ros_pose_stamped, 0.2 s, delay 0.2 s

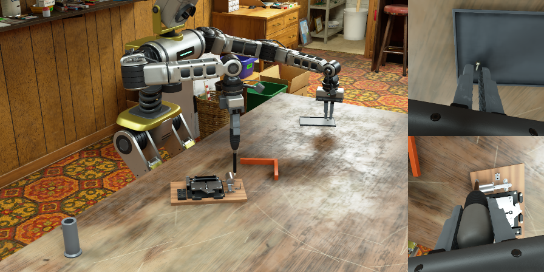R 476 -265 198, 5 4 -100, 64 -77 0, 32. L 531 446 21, -1 4 -100, -97 -24 0, 9. Base. Camera 1278 -1694 853, -50 78 -38, 84 53 -2
right_pose: {position: {x: 0.4755, y: -0.2645, z: 0.1977}, orientation: {x: -0.940, y: -0.340, z: -0.029, w: 0.012}}
right_gripper: {position: 0.0322}
left_pose: {position: {x: 0.5310, y: 0.4458, z: 0.0209}, orientation: {x: -0.787, y: 0.617, z: 0.015, w: 0.013}}
left_gripper: {position: 0.0092}
base: {forward: 0.0000, left: 0.0000, turn_left: 0.000}

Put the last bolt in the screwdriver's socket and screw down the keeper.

right_pose: {position: {x: 0.4754, y: -0.2638, z: 0.1850}, orientation: {x: -0.940, y: -0.341, z: -0.030, w: 0.012}}
right_gripper: {position: 0.0000}
left_pose: {position: {x: 0.5312, y: 0.4455, z: 0.0138}, orientation: {x: -0.787, y: 0.617, z: 0.015, w: 0.013}}
left_gripper: {position: 0.0096}
